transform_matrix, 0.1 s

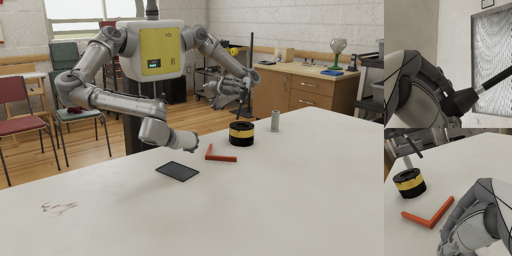R 563 -149 109, -62 40 -68, 52 85 2, 0, tips 19 45 122, 20 56 123, 7 49 67, -11 46 60. L 513 176 265, 92 39 -6, -35 73 -58, 27, tips 15 -27 134, 25 -70 135, 6 -70 135, -11 -69 132. Base. Camera 1479 -739 583, -78 52 -35, 56 83 -2
right matrix: -0.587 0.521 -0.620 0.563 0.338 0.853 0.397 -0.149 0.735 0.024 -0.677 0.109; gripper: 0.000; thumb: 0.019 0.045 0.122; index: 0.020 0.056 0.123; middle: 0.007 0.049 0.067; ring: -0.011 0.046 0.060
left matrix: 0.180 -0.351 0.919 0.513 -0.557 0.734 0.389 0.176 -0.811 -0.582 -0.064 0.265; gripper: 0.027; thumb: 0.015 -0.027 0.134; index: 0.025 -0.070 0.135; middle: 0.006 -0.070 0.135; ring: -0.011 -0.069 0.132
base: 0.000 0.000 0.000

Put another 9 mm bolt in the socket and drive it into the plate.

right matrix: -0.494 0.625 -0.605 0.572 0.383 0.781 0.493 -0.154 0.781 0.012 -0.625 0.123; thumb: 0.019 0.053 0.119; index: 0.021 0.049 0.120; middle: 0.007 0.048 0.068
left matrix: 0.181 -0.329 0.927 0.522 -0.630 0.685 0.366 0.123 -0.755 -0.650 -0.084 0.264; gripper: 0.012; thumb: 0.008 -0.057 0.124; index: 0.023 -0.055 0.130; middle: 0.006 -0.061 0.131; ring: -0.011 -0.064 0.131
